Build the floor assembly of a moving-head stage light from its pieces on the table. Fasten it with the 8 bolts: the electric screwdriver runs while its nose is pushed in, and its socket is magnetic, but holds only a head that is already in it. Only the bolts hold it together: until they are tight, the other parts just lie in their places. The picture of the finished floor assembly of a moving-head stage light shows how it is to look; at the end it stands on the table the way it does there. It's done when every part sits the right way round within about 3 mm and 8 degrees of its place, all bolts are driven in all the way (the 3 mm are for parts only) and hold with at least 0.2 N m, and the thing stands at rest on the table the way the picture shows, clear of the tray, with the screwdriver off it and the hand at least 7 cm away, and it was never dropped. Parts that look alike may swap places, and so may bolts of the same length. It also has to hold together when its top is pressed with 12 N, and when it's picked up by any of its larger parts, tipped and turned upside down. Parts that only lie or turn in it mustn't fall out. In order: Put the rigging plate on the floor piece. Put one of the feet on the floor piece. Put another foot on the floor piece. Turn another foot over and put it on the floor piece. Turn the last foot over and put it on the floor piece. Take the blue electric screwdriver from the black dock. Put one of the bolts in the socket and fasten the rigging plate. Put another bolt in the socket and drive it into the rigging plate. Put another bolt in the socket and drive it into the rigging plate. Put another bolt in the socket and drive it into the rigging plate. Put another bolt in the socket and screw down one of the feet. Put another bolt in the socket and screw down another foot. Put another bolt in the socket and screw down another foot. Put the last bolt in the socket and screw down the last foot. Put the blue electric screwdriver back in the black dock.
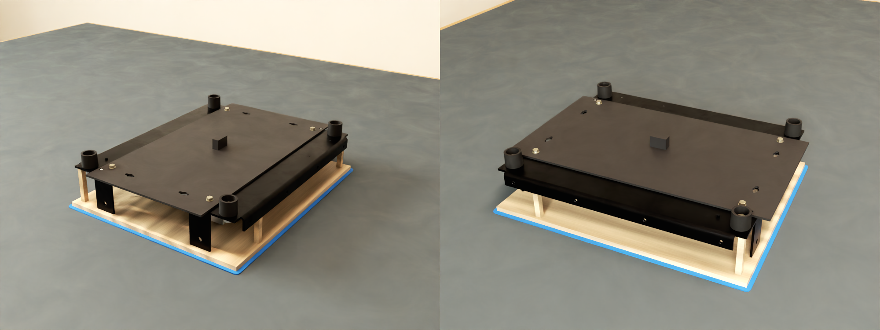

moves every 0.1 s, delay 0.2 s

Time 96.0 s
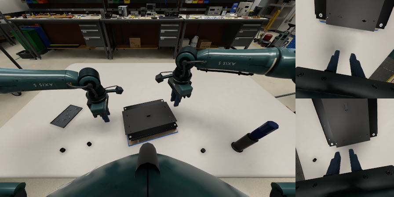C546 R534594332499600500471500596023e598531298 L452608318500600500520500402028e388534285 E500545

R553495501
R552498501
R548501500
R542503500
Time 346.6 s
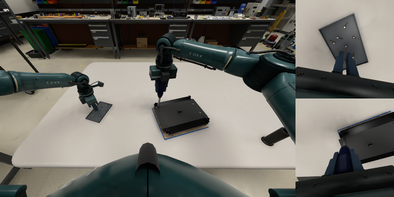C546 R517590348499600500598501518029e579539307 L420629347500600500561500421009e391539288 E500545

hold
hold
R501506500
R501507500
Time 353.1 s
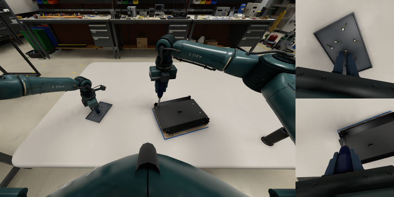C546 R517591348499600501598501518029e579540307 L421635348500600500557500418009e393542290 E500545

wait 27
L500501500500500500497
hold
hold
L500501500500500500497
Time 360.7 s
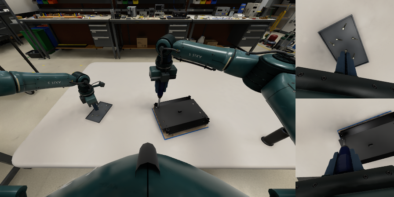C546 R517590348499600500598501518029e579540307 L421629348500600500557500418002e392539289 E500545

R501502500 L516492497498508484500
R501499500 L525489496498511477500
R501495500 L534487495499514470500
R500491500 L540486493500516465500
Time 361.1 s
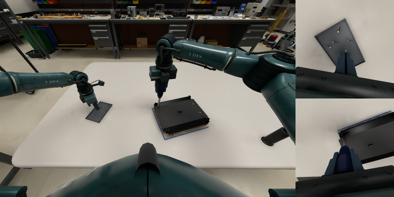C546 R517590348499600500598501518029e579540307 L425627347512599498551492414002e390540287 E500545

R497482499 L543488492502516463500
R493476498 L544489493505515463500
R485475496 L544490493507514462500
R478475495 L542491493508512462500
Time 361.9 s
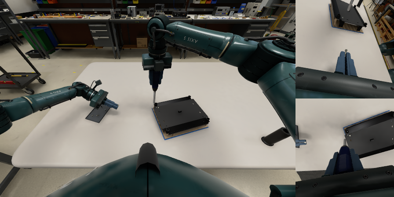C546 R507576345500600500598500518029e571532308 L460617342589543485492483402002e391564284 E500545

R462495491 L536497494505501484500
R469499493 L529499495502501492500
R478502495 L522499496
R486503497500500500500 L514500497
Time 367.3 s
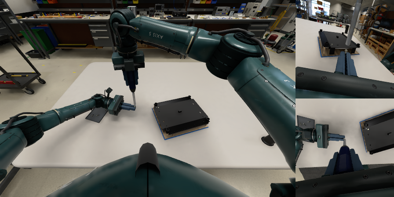C546 R483573340501600500598499518029e550530308 L483615339598507483483500401002e402579285 E500545

R500506501
R500503502
hold
R498501500
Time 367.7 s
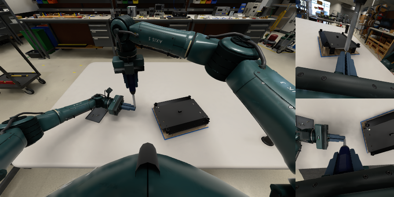C546 R483576340501600499598499518029e550531308 L483615339598507483483500401002e402579285 E500545

R498500499
R499501497
R501501497
R503500498
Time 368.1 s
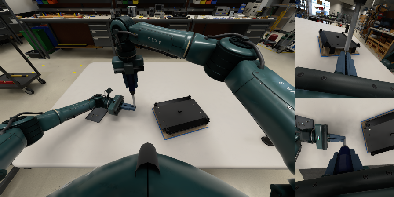C546 R483577340501600499598499518029e549531308 L483615339598507483483500401002e402579285 E500545

R503500500
R503500501
R501501502
R500501503
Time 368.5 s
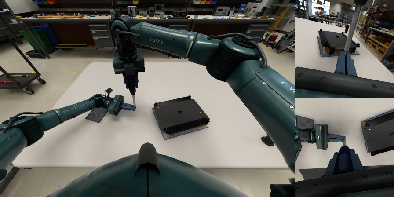C546 R483577339500600500598500518029e550531309 L483615339598507483483500401002e402579285 E500545

R499503502
R499507500
R500508499
R499504499
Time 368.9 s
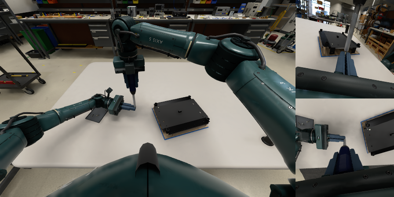C546 R483577340500600499598500518029e550532308 L483615339598508484484500401003e402579285 E500545

R500502499
R500502498
R501502499
R501503500
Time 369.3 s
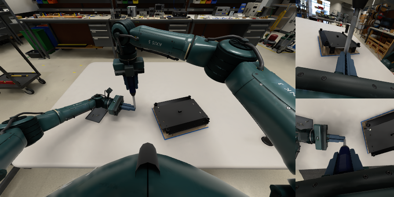C546 R483579340501600499598499518029e550532309 L483615339598508483483500401002e402579285 E500545

hold
R500503501
R500500500
R499497500
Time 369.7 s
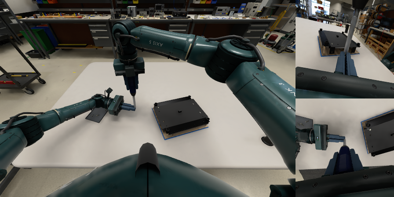C546 R483579340500600499598500518029e550533309 L483615339598508483483500401003e402579285 E500545

R500497499
hold
R500500500
hold
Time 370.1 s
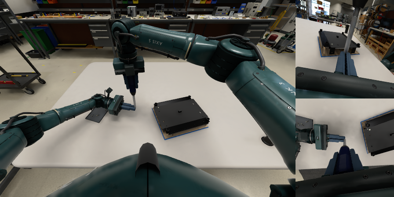C546 R483578340501600499598499518029e550532309 L483615339598507483483500401003e402579285 E500545

hold
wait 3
L500500500500500500515
L500500500500500500507
R500499500
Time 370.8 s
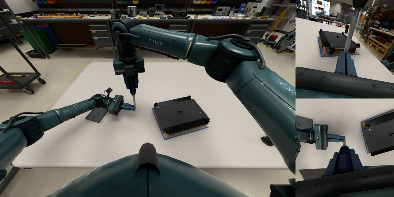C546 R483578340501600499598499518029e550532308 L483615339598507483483500401002e402579285 E500545

hold
hold
hold
hold
hold
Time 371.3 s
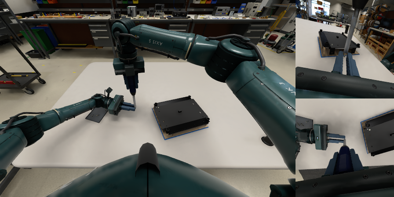C546 R483578340501600500598499518029e550532309 L483615339598507483483500401010e402579285 E500545

R500497499
R500495499
R500492500
R500491500
R500490500
R500490500
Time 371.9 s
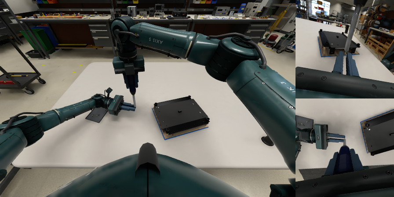C546 R483576340501600500598499518029e550531308 L483615339598507483483500401009e402579285 E500545

R500492500
hold
R500498500
hold
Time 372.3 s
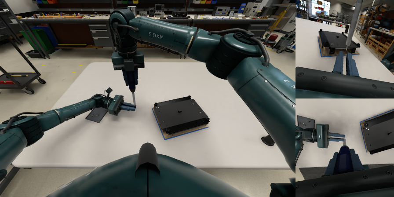C546 R483573340501600499598499518029e549529308 L483615339598507483483500401009e402579285 E500545

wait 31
R503497499 L496500501
R507495499 L492499501501500500500
R514493499 L486498502505500503500
R522492498 L480498502510501507500
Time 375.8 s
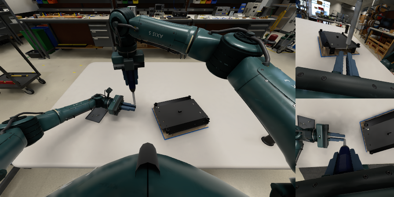C546 R484572339501600499598499518029e550529308 L483615339598507483483500401009e402579285 E500545

R533492497 L473499503517503511500e482479498
R541494496 L469501503524505515500
R545497496 L467503502529508519500
R546500495 L466505502531511521500
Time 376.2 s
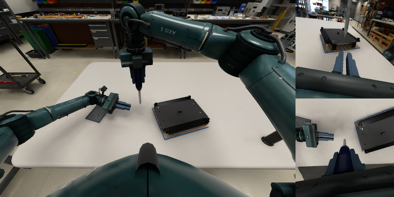C546 R493569339501600500598499518029e559528308 L474614340597519484481513403009e397574284 E500545

R546502495 L465506502531514522500
R546503496 L464507502529516522500
R546504496 L464508502527519523500
R546504495 L464508502525521523500
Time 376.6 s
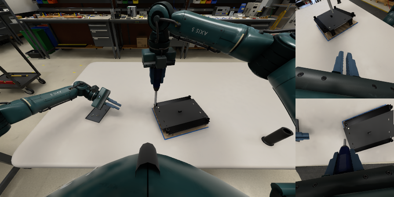C546 R513569337501600500598500518029e578529306 L460616341583554486458544421009e388563281 E500545

R545504495 L464508502522523523500e494480499
R544505495500500500500 L462509502520525524500
R545506496 L462509503518527525500
R546506496 L463509503516527525500
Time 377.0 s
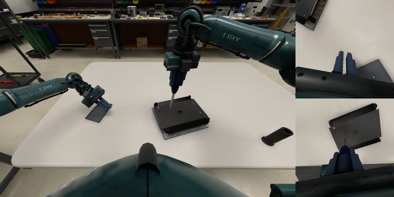C546 R532571335500600500598500518029e596532299 L444619342556582490423547457009e384555280 E500545

R546507496 L463510503512526523500
R545508496 L465511503509524521500
R544510496500500500500 L470512503506519517500
R543512496e524504473 L476511502503514513500
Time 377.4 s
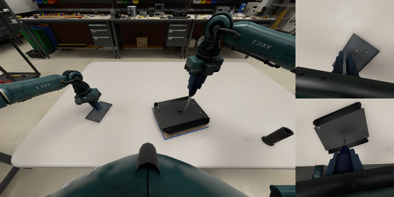C546 R552574334500600500598500518029e610535289 L428623343521598497402521502009e383550280 E500545

R538512496 L484509501501507507500
R532511497 L491506500
R523510498 L495504500500500501500
R515507498
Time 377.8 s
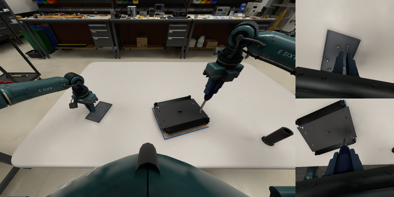C546 R570579332500600500598500518029e620538278 L418627344501600500403501524009e384549280 E500545

R508503499
L500500499
hold
hold
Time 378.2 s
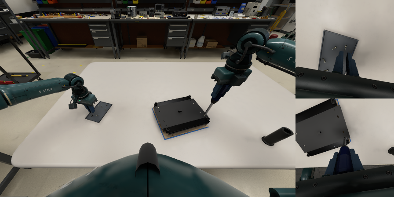C546 R577583331500600500598500518029e623539274 L417628344500600500403500524009e384550280 E500545

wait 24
R500500500
R499501501
R499501502
R499501503
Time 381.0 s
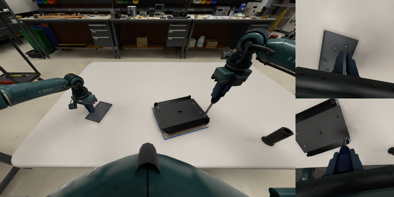C546 R577583331500600500598500518029e623539274 L417628344500600500403500524009e384550280 E500545

R499502503
R499502502
R500502501
R500502500
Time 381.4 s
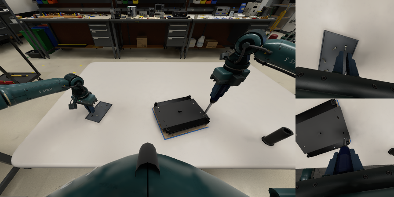C546 R577584333500600500598500518029e623539274 L417628344500600500403500524009e384550280 E500545

R500502500
R500502500
hold
R500501499
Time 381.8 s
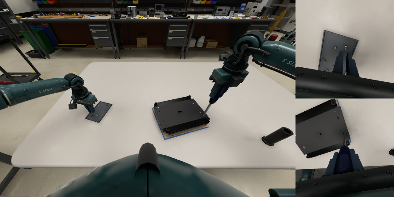C546 R577585333500600500598500518029e623540275 L417628344500600500403500524009e384550280 E500545

R500502499
R500499500
hold
hold
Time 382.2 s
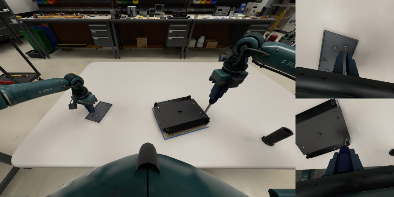C546 R577586333500600501598500518029e623540274 L417628344500600500403500524009e384550280 E500545

hold
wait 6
R500501499
R500503499
R500505499
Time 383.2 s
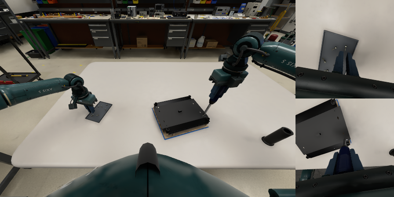C546 R577585333500600500598500518029e623540275 L417628344500600500403500524009e384550280 E500545

R501504500
R500502500
R500503500
R499504500
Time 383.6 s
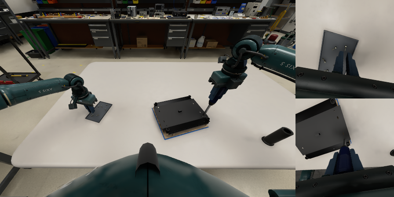C546 R577587333500600500598500518029e623541274 L417628344500600500403500524009e384550280 E500545

R499506500
R499505499
hold
R501504499
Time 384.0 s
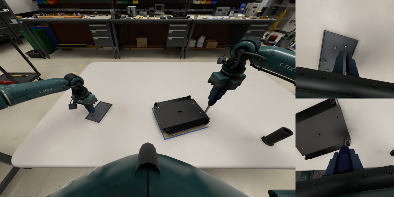C546 R577588333500600500598500518029e623541274 L417628344500600500403500524009e384550280 E500545

hold
R501504500
R501504500
R501504501
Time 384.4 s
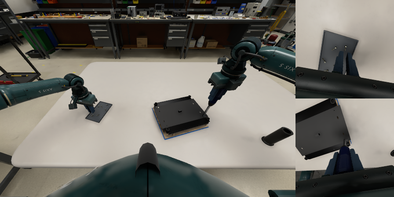C546 R577588333500600501598500518029e623541274 L417628344500600500403500524009e384550280 E500545

R500504501
R500504500
R500505499
hold
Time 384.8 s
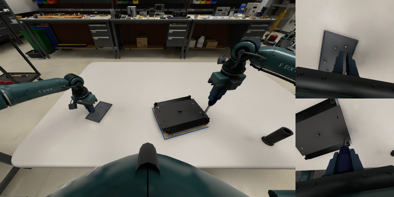C546 R577588333500600500598500518029e623541274 L417628344500600500403500524009e384550280 E500545

hold
hold
hold
Re498525502
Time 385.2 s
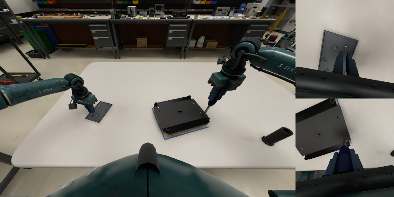C546 R577589333500600501598500518029e623541274 L417628344500600500403500524009e384550280 E500545

Le500500500
Re499511500
hold
R500506500
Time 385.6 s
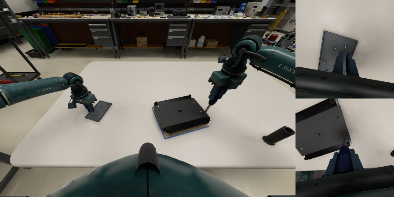C546 R577588333500600500598500518029e623546275 L417627344500600500403500523009e383550280 E500545

R500505500
R500506499
hold
hold
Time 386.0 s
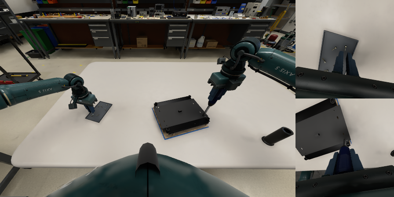C546 R577589333500600501598500518029e623547275 L417628344500600500403500524009e384549280 E500545

hold
hold
R500505500
R500506500
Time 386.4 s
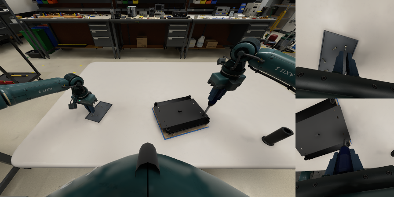C546 R577589333500600501598500518029e623547275 L417628344500600500403500524009e384549280 E500545

hold
R501506500
hold
R500507500
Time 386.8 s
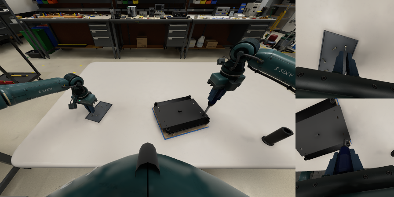C546 R577589333500600501598500518029e623547275 L417628344500600500403500524009e384549280 E500545

hold
hold
hold
hold
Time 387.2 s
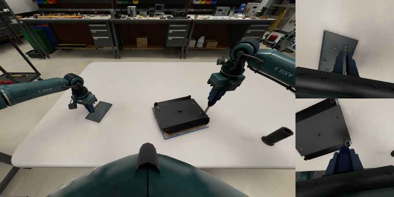C546 R577589333500600500598499518029e623547275 L417628344500600500403500524009e384549280 E500545

hold
hold
hold
hold
